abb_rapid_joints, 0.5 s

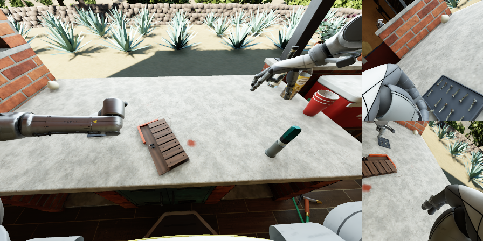R joints 121 101 -112 118 123 -51 -20, 539 -378 282, 0 0 -100, 64 77 0, 104, tips 9 -10 133, 26 112 135, 7 112 136, -11 43 71. L joints 65 67 -85 126 50 -116 149, 560 390 63, 3 22 -98, -24 -95 -22, 0, tips 19 -43 122, 20 -56 124, 7 -46 75, -11 -44 67. Torso joints 614. Base. Camera 135 -4 554, 69 -3 -72, -4 -100 0
T_ROB_R: MoveAbsJ [121.2,101.1,-112.0,118.5,122.8,-51.0,-19.7], vmax, fine, tool0;
T_ROB_R: g_MoveTo 103.7;
T_ROB_R: Set_thumb [8.8,-9.8,133.1];
T_ROB_R: Set_index [25.8,112.2,134.9];
T_ROB_R: Set_middle [7.1,112.2,135.7];
T_ROB_R: Set_ring [-11.1,43.4,71.1];
T_ROB_L: MoveAbsJ [65.2,67.3,-84.7,125.6,49.9,-115.6,148.6], vmax, fine, tool0;
T_ROB_L: g_MoveTo 0.0;
T_ROB_L: Set_thumb [18.5,-43.5,121.9];
T_ROB_L: Set_index [19.6,-56.0,123.6];
T_ROB_L: Set_middle [6.8,-46.5,75.1];
T_ROB_L: Set_ring [-10.6,-44.2,67.1];
Set_torso [614.0];
Set_base [0.0,0.0,0.0];

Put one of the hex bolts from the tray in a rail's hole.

T_ROB_R: MoveAbsJ [121.6,101.1,-112.4,118.5,122.9,-51.1,-19.7], vmax, fine, tool0;
T_ROB_R: g_MoveTo 103.2;
T_ROB_R: Set_thumb [9.2,-9.8,133.7];
T_ROB_R: Set_index [26.0,112.4,134.6];
T_ROB_R: Set_middle [7.1,112.4,135.6];
T_ROB_R: Set_ring [-11.1,43.1,70.3];
T_ROB_L: MoveAbsJ [84.6,59.0,-107.5,132.0,55.2,-115.3,147.8], vmax, fine, tool0;
T_ROB_L: g_MoveTo 0.3;
T_ROB_L: Set_thumb [17.5,-45.5,121.5];
T_ROB_L: Set_index [19.7,-54.8,123.2];
T_ROB_L: Set_middle [6.7,-46.7,75.4];
T_ROB_L: Set_ring [-10.6,-44.2,66.5];
Set_torso [612.3];
